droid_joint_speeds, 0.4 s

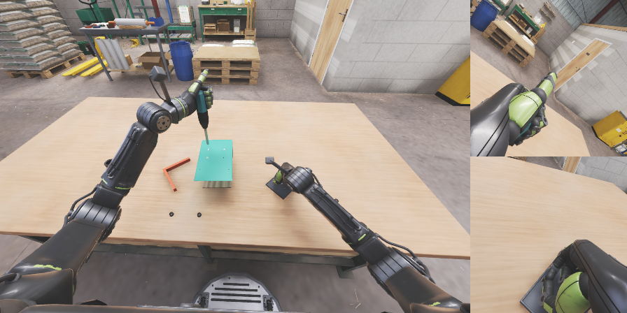R joints 25 30 -40 106 9 -76 79, 520 -157 785, 16 30 -94, 88 -48 0, 0, tips 18 39 106, 19 52 107, 7 44 67, -10 42 59, -22 40 54. L joints 44 27 -26 102 45 -44 89, 615 68 1115, 30 -94 -13, -95 -31 2, 0, tips 65 -96 80, 23 -35 66, 5 -34 70, -11 -34 72, -28 -40 76. Torso joints 399. Base. Head 2 47. Camera 103 3 1367, 68 2 -73, 3 -100 0

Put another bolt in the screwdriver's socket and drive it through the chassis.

[0.03, -0.01, 0.02, 0.05, 0.02, -0.08, 0.00, 1.00, -0.001, -0.006, 0.002, -0.001, 0.010, 0.005, 0.000, 0.000, 0.000, 0.000, 0.000, 0.000, 0.000, 0.000, 0.000, 0.00, 0.00, 0.00, 0.00, 0.00, 0.00, 0.00, 1.00, 0.000, 0.000, 0.000, 0.000, 0.000, 0.000, 0.000, 0.000, 0.000, 0.000, 0.000, 0.000, 0.000, 0.000, 0.000, 0.000, 0.000, 0.000, 0.000, 0.00, 0.00]
